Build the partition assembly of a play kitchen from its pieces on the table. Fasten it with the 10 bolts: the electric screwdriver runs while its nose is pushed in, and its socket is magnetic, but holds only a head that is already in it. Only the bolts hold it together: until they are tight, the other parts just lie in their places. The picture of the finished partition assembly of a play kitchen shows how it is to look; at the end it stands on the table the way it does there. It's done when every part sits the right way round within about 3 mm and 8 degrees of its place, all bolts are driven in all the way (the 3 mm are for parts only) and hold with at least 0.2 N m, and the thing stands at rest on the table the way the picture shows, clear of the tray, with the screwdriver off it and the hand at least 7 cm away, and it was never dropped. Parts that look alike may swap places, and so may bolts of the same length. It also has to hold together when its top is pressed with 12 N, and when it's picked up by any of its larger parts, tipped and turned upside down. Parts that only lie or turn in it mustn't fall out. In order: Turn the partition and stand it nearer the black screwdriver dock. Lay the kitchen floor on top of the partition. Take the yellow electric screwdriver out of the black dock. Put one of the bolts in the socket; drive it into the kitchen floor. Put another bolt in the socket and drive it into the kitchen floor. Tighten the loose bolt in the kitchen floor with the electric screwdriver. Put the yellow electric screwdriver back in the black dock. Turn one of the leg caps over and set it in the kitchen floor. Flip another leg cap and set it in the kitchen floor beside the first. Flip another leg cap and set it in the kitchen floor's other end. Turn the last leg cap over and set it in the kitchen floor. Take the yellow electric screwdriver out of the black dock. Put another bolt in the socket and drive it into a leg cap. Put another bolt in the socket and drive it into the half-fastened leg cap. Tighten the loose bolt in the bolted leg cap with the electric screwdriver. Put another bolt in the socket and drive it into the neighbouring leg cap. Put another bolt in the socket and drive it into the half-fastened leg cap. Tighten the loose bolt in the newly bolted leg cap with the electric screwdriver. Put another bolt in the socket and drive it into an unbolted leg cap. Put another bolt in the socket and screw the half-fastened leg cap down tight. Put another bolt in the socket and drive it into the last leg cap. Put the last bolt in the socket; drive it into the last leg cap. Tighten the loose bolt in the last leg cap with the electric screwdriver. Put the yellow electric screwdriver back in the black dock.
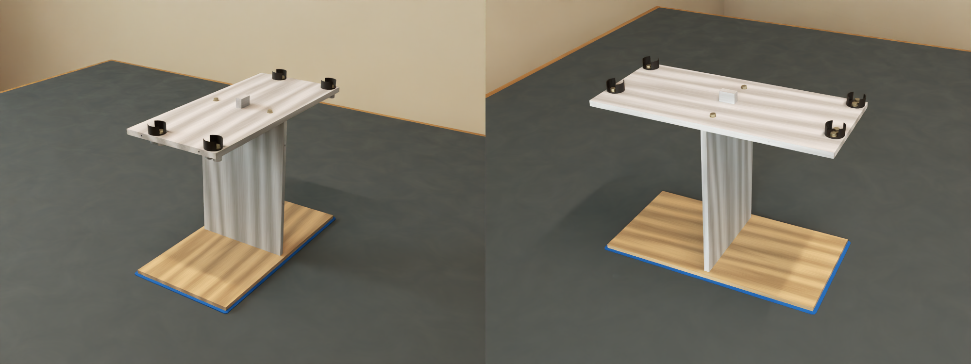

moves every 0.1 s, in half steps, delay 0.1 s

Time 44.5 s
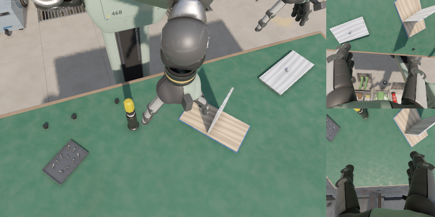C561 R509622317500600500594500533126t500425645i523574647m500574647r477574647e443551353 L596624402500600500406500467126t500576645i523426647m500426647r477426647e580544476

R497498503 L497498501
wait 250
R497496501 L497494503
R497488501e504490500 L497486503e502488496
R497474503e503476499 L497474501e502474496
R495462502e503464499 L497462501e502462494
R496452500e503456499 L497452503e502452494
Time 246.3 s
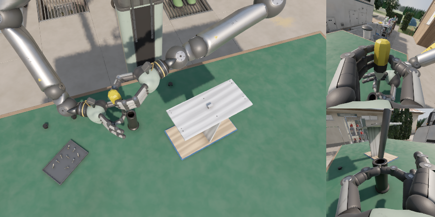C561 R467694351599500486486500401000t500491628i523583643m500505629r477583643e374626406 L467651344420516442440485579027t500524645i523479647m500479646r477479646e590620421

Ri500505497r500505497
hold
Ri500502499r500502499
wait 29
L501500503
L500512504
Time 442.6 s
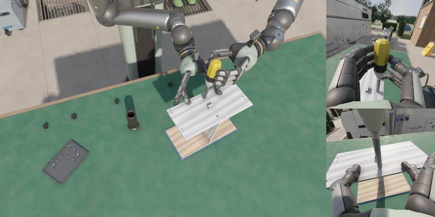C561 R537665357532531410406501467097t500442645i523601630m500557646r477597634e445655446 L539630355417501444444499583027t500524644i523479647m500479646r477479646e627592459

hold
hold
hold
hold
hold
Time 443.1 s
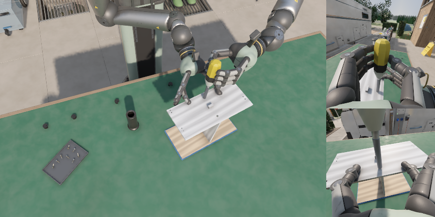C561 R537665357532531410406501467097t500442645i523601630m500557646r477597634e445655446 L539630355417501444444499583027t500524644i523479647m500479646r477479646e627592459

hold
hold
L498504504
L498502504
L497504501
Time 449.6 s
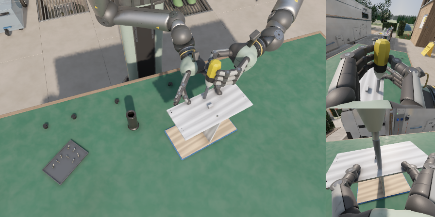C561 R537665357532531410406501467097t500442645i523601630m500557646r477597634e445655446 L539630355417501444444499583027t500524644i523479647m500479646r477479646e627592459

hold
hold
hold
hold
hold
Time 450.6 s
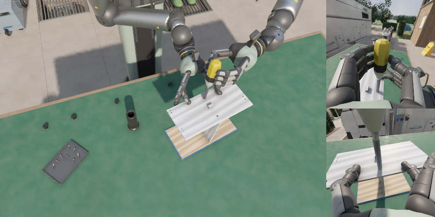C561 R537665357532531410406501467097t500442645i523601630m500557646r477597634e445655446 L539630355417501444444499583027t500524644i523479647m500479646r477479646e627592459

L497506501
L497508501
L498512504
hold
L497508501
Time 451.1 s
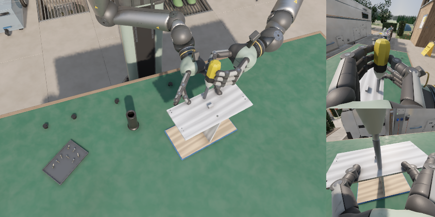C561 R537665357532531410406501467097t500442645i523601630m500557646r477597634e445655446 L539631356417500444444499583027t500524644i523479647m500479646r477479646e626593459

Lm500513496
L497508501
hold
hold
L499508502
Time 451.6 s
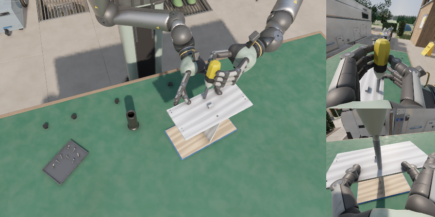C561 R537665357532531410406501467097t500442645i523601630m500557646r477597634e445655446 L539631355417500444444499583027t500524644i523479647m500479646r477479646e626593459

hold
hold
hold
L497508501
hold
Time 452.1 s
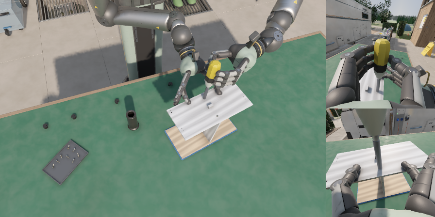C561 R537665357532531410406501467097t500442645i523601630m500557646r477597634e445655446 L539631355417500444444499583027t500524644i523479647m500479646r477479646e626593459

hold
L499508502
hold
hold
L497508501
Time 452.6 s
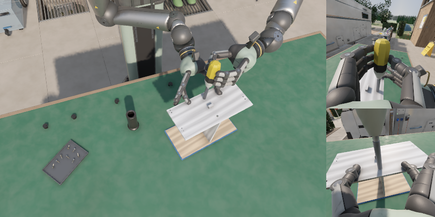C561 R537665357532531410406501467097t500442645i523601630m500557646r477597634e445655446 L539632355417500444444499583027t500524644i523479647m500479646r477479646e626593459

Lt500476490
hold
hold
hold
Lr500513496
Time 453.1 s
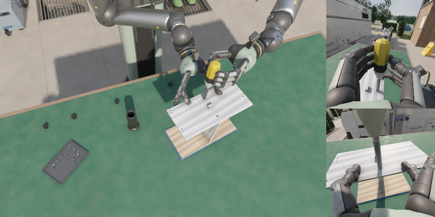C561 R537665357532531410406501467097t500442645i523601630m500557646r477597634e445655446 L539632355417500444444499583027t500525645i523480646m500480646r477480646e626593459

Lt500474488i500512496m500511497r500511497
Lt500474489i500513496
Lr500513496
Li500515495m500513496
hold
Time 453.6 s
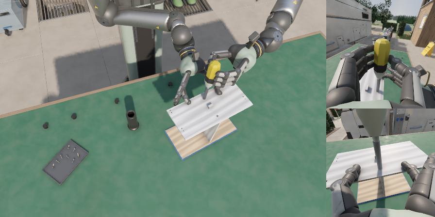C561 R537665357532531410406501467097t500442645i523601630m500557646r477597634e445655446 L539632355417500444444499583027t500524644i523479647m500479646r477479646e626593459

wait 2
L499506502
R498502499 L499502502
L497496501
R498502499 L497494501
L499494502
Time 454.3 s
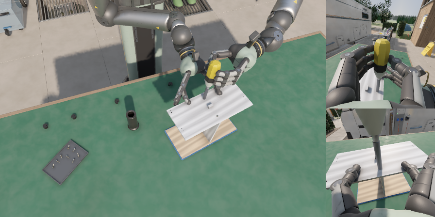C561 R537665357532531410406501467097t500441645i523601630m500557646r477597634e445655446 L539631355417501444444499583027t500524644i523479647m500479646r477479646e626593459

L499492502
L497486501
L496478500
L496472500
L497480503
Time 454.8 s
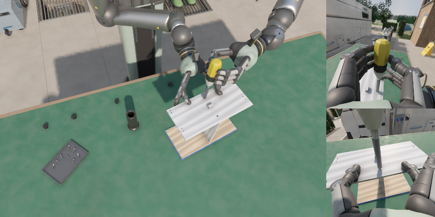C561 R537665357532531410406501467098t500441645i523601630m500557646r477597634e445655446 L539629355417501444444499583027t500524644i523479647m500479647r477479646e627591460

R497498501 L499482502
R497492501 L498484499
R497490501 L497486501
Ri500501499r500506495
Rt500499500m500501500
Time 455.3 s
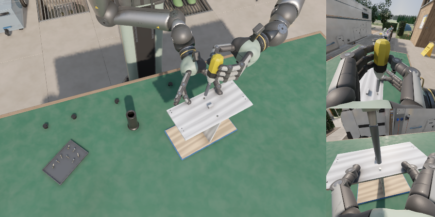C561 R537665356532531410406501467098t500441645i523601630m500557646r477597634e446655446 L540625355417501444444499583027t500524644i523479647m500479647r477479646e628590461

hold
Ri500502498
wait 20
Lt500476490
hold
hold
hold
hold
hold
hold
Li500514496
hold
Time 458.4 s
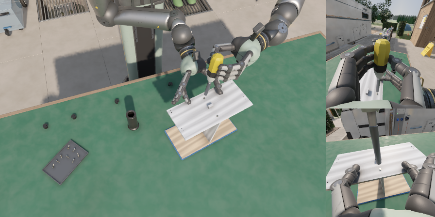C561 R537664357532531410406501467099t500440645i523601631m500558646r477603629e446655446 L540624356417501444444499583027t500524644i523479647m500479647r477479646e628590461

hold
hold
Li500515495
hold
hold
hold
hold
hold
hold
hold
hold
hold
hold
hold
hold
hold
hold
hold
hold
Lm500514495
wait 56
R495496507
R491492516t500502500i500501499m500498500
R485488529t500505500m500495500
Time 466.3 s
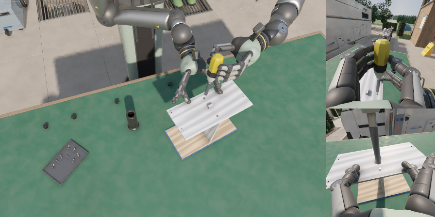C561 R537664357532531410406501467099t500441645i523601631m500557646r477603629e445655447 L540625355417501444444499583027t500524644i523479647m500479647r477479646e628590461

R481484540t500509500m500492500
R467484540504500502500t500511500i500502498m500490500 L488498501e500496491
R452490534509500504500t500509500m500489497 L480500502
R436502518515500506500t500507500m500488493e460498515 L465500500502500501500
R423510501518500508500t500505499m500488489 L450504500504500502500
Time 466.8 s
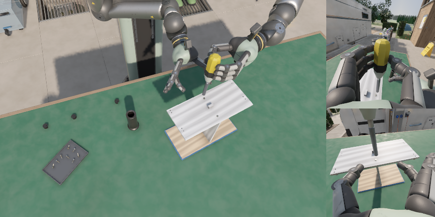C561 R528661366531536412406500467076t500451645i523600632m500545645r477603629e440654454 L537625356417501444444499583027t500524644i523479647m500479647r477479646e627589460

R413518488524500510500t500506496m500489487 L436508501504500502500
R410522482526500509500t500507493m500490491 L427512503503502503500
R406524481526502511500t500508490m500490495e462500492 L425516502
R405526483526502511500t500509487m500491498 L426520500502500501500
R402526484526504511500t500510490m500497499 L426524500
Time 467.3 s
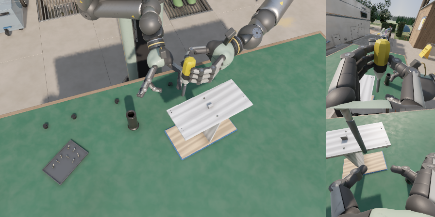C561 R502668362526560425406499467046t500463635i523600632m500526631r477603629e425654454 L517629355417501445445495583027t500524644i523479647m500479647r477479646e622597450

R404524484525504513500t500508494m500497500e484498502 L426526500e470532454
R405524487523502512500t500507498e496496514 L426528498
R404526489524502510500t500506500m500498500 L428528495498500499500
R402526490524502510500t500494504m500498499 L427532497
R404526489521502511500t500503501i500504497m500499500 L430530496499498497500
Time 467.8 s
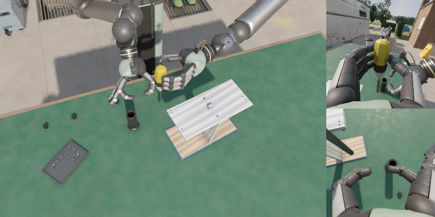C561 R478675359518577438405497468033t500473629i523600632m500523631r477603629e421653455 L499637354416501445445495583027t500524644i523479647m500479647r477479646e615605440

R405526487522502510500 L430532496499498497500e454536460
R403526486522502510500i500502498e493496512 L431532494497500497500
R404526489520502509500 L433532493
R405528493520502509500t500502499 L439530495498498499500
R405530493518502508500 L451524498498498499500
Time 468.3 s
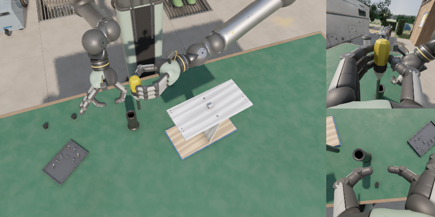C561 R449683355510590457405495468030t500475629i523603629m500523631r477603629e423653458 L479647352417501444444498583027t500524644i523479647m500479647r477479646e599618429

R404530491518500508500 L461516498
R404528491519500506500 L474510500498500499500
R401526487518502508500 L487504501
R403526488518502508500
R402526490516500507500
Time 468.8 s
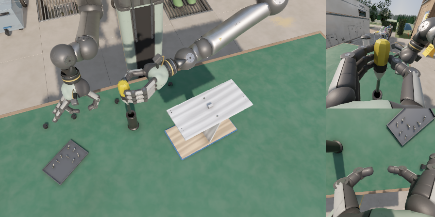C561 R423691352504596474406495468030t500475629i523603629m500523631r477603629e427655450 L473650351417501444444499583027t500524644i523479647m500479647r477479646e594622427

R406526491517500505500
R406528491519500506500 L501498503
R406528490516500507500
R406528490516502507500
R414524491515500505500
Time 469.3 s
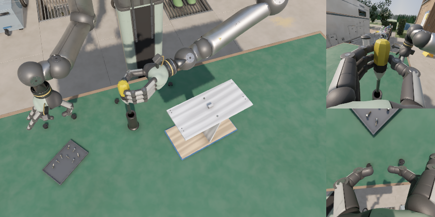C561 R399699350499599488406495467030t500475629i523603629m500523631r477603629e422656439 L473651351417501444444499583027t500524644i523479647m500479647r477479646e594622427

R425520491514500504500
R448514495509500504500
R466508498505500504500
R482502501503500503500
hold
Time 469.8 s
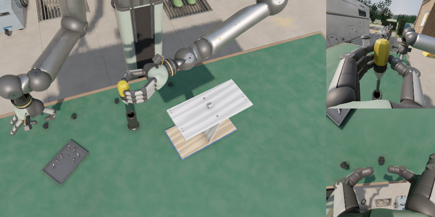C561 R383704348496600498406496466030t500475629i523603629m500523631r477603629e416654429 L473651351417501444444499583027t500524644i523479647m500479647r477479646e594622427

R501498503
hold
hold
hold
hold
hold
hold
hold
Lt500476491
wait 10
L501498503
L503504503
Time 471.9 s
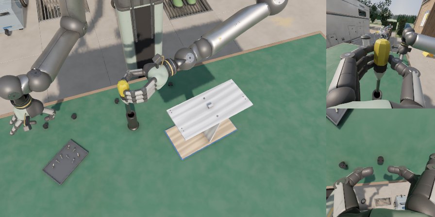C561 R383704348496600499406496466030t500475629i523603629m500523631r477603629e416654428 L473651351417501444444499583027t500524644i523479647m500479647r477479646e594622427

L504514506
L506528507e493508501
L506540507
L504550506
L503556503
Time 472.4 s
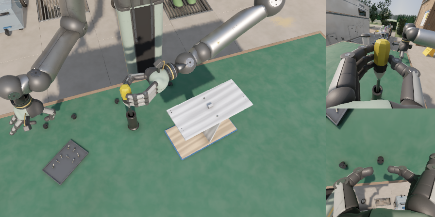C561 R383704348496600499406496466030t500475629i523603629m500523631r477603629e416654428 L474658352417501444444499583027t500524645i523479647m500479647r477479646e593624428

L501558503e474524504
L501554503
L501548503
L501540503
L501528503
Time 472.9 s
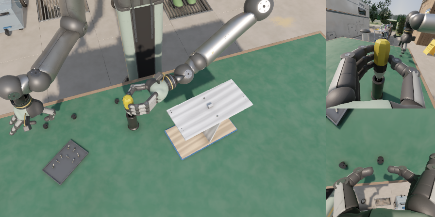C561 R383704348496600499406496466030t500475629i523603629m500523631r477603629e416654429 L474675352417501444444499583027t500524645i523479647m500479646r477479646e585631430

L501520503
L502510501
L501504503
hold
hold
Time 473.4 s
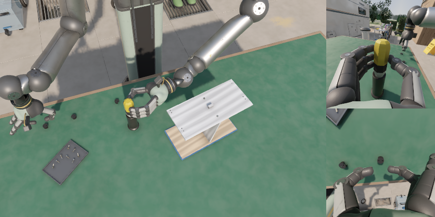C561 R383704348496600499406496466030t500475629i523603629m500523631r477603629e416654429 L474678352417501444444499583027t500524645i523479647m500479647r477479646e583633431

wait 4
L501498503t500483494i500511497m500510497r500510497
Lt500495498i500503499m500503499r500503499
Lt500501500i500499500m500499500r500499500
hold
Li500499500m500499500r500499500
Lt500501500i500499500m500499500r500499500
Lt500503500i500497500m500497500r500497500
Lt500508500i500491500m500492500r500492500
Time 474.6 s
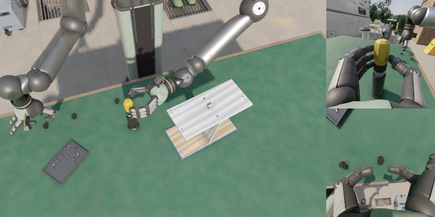C561 R383704348496600499406496466030t500475629i523603629m500523631r477603629e416654428 L474678352417501444444499583033t500526645i523477647m500476647r477476647e583633431

Lt500511500i500489499m500490500r500490500
Lt500510500i500489499m500489500r500490500
Lt500506500m500493500
hold
hold
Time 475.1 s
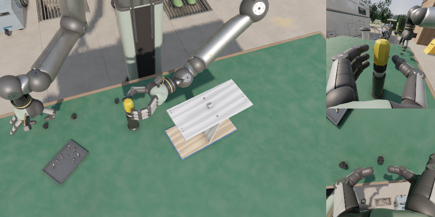C561 R383704348496600499406496466030t500475629i523603629m500523631r477603629e416654428 L474678352417501444444499583054t500536645i523465646m500465647r477465647e583633431

Lt500501500
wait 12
Lt500502500i500499500m500499500r500498500
L507498505t500505500i500496500m500495500r500495500
L513498510t500508500i500492500m500492500r500492500e508496501
L522498519t500509500i500492500m500491500r500491500
L534498526i500494500r500494500
L547494533t500504500
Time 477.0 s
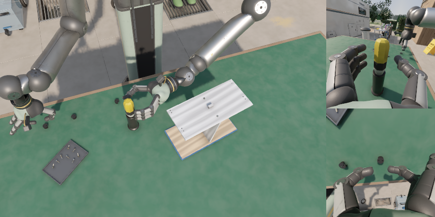C561 R383704348496600499406496466030t500475629i523603629m500523631r477603629e416654428 L476678354417501444444499583068t500543645i523458646m500458647r477458647e586632432

L555488539e550480526
L557482540
L552478536
L538482528
L524488519
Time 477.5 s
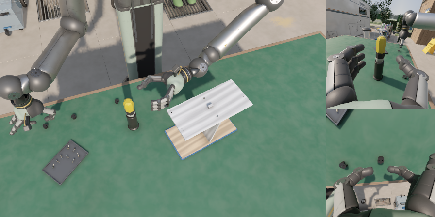C561 R383704348496600499406496466030t500475629i523603629m500523631r477603629e416654428 L490675363417502444444499583075t500547645i523455646m500455647r477455647e599627440

L513492510
hold
hold
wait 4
Lt500502501i500495501m500498500r500495500
Lt500510502i500483500m500490501r500483500
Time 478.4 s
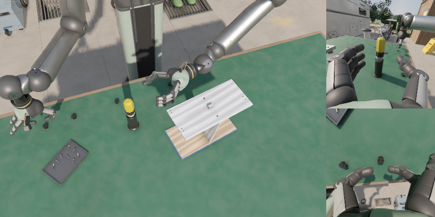C561 R383704348496600499406496466030t500475629i523603629m500523631r477603629e416654428 L493673365417501444444499583075t500547645i523455646m500455647r477455647e602625442

Lt500517502i500463496m500480501r500460493
Lt500525500i500457489m500477500r500450484
Lt500519499i500466488m500480498r500466488
Li500481489r500482490
Lt500508498i500487490m500495499r500491493
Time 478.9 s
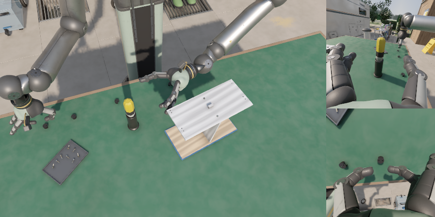C561 R383704348496600499406496466030t500475629i523603629m500523631r477603629e416654428 L493673365417501444444499583120t500569647i523411639m500431648r477407636e602625442

Lt500504499i500494495
Li500492493
Li500491492
Li500490491r500499499
Li500489491
Li500488490
Li500488489
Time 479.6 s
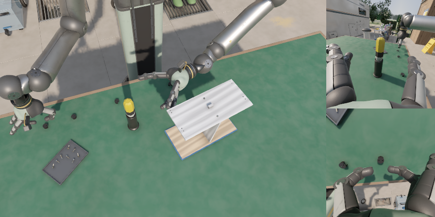C561 R383704348496600499406496466030t500475629i523603629m500523631r477603629e416654428 L493673365417501444444499583126t500576645i523406636m500426646r477398629e602625442

hold
Li500489489
Li500485485
Li500484485
Li500484484
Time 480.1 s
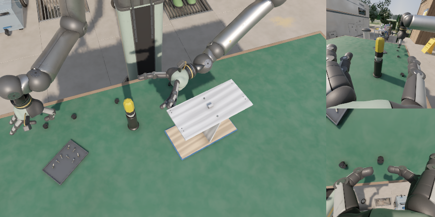C561 R383704348496600499406496466030t500475629i523603629m500523631r477603629e416654428 L492673366417501445445499583126t500576645i523403634m500426646r477398629e602625442

Li500484484
Li500484483
Li500483481
Li500483482
Li500483481
Li500482480
hold
Li500482479
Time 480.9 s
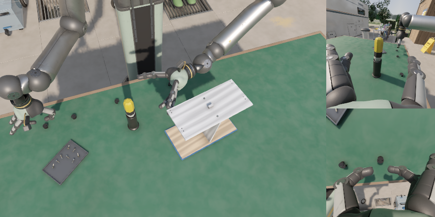C561 R383704348496600499406496466030t500475629i523603629m500523631r477603629e416654428 L492673366416501446446499584126t500576645i523401632m500426646r477398629e602625442

Li500481478
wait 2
Li500482478
Li500481477
Li500487484
Li500487484
Li500494491
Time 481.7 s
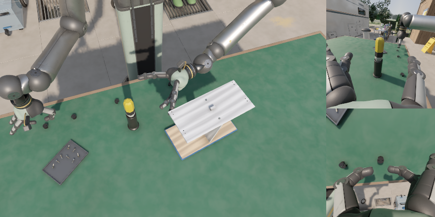C561 R383704348496600499406496466030t500475629i523603629m500523631r477603629e416654428 L493673365417501445445500583126t500576645i523390622m500426646r477398629e602625442

Li500495492
Li500497494
Li500498495
Li500499496
Li500500497
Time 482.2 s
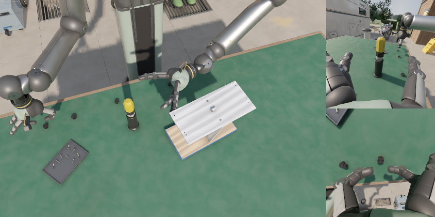C561 R383704348496600499406496466030t500475629i523603629m500523631r477603629e416654428 L493673365417501444444499583126t500576645i523389620m500426646r477398629e602625442

Li500501498
Li500500498
Li500499497
Li500498495
Li500497494
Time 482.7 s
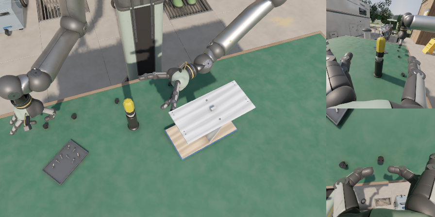C561 R383704348496600499406496466030t500475629i523603629m500523631r477603629e416654428 L493673365417501444444499583126t500576645i523394625m500426646r477398629e602625442

Li500497494
Li500496493
Li500496493
Li500496493
Li500496493
Li500496492
Li500495492
Li500495492
Li500495492
Li500495492
Li500495492
Li500495492
Li500495492
Li500495492
Li500495492
Li500496492
Li500496492
Li500496493
Li500496493
Li500496493
Li500496493
Li500496493
Li500496493
Li500496493
Li500496493
Li500496493
Li500496493
R501500503500494500500 Li500496493
R501502503500486500500 Li500496493
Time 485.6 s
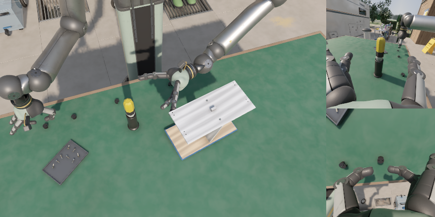C561 R383704348496600499406496466030t500475629i523603629m500523631r477603629e416654428 L493673365417501444444499583126t500576645i523392623m500426646r477398629e602625442

R499504502500474500500 Li500497493
R499506502500464500500 Li500497493
R499510502498454499500 Li500497493
R499512502498446499500 Li500497493
R501512503500444500500 Li500497493
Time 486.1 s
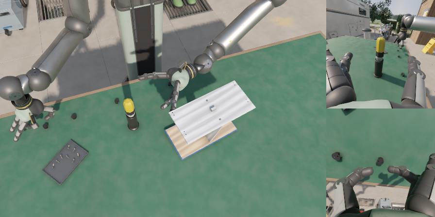C561 R383706348497600497422496437030t500475629i523603629m500523631r477603629e420655429 L493673365417501444444499583126t500576645i523392624m500426646r477398629e602625442

R499512502500444500500 Li500497493
R499512502500450500500 Li500497493
R499510502500458500500 Li500497493
R501506503500470500500 Li500497493
R499504502497480501500 Li500497493
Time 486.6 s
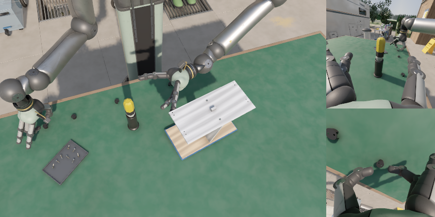C561 R383710348498600497459497409030t500475629i523603629m500523631r477603629e425656428 L493673365417501444444499583126t500576645i523392624m500426646r477398629e602625442

R499500502497490501500 Li500497493
Li500497493
R501498503500500500500 Li500497493
Li500496493
Li500497493
Li500497493
Li500497493
Li500496493
Li500496493
Li500496493
Li500496493
Li500497493
Li500497493
Li500496493
Li500496493
Li500496493
Li500496493
Li500496493
Li500496493
Li500496493
Li500496493
Li500496493
Li500496493
Li500496493
Li500497493
Li500497493
Li500496493
Li500496493
Li500496493
Li500496493
Li500496493
Li500496493
R499504502500496500500 Li500496493
R499512502500492500500 Li500496493
